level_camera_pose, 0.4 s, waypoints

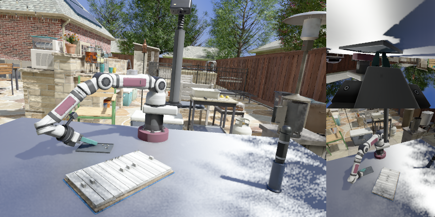R -299 379 891, 50 50 71, -81 0 58, 7. Camera 396, 2 21 98, 100 -7 0
R425595473550550571419500558007

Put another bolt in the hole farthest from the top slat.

R425594473550550570418500558000
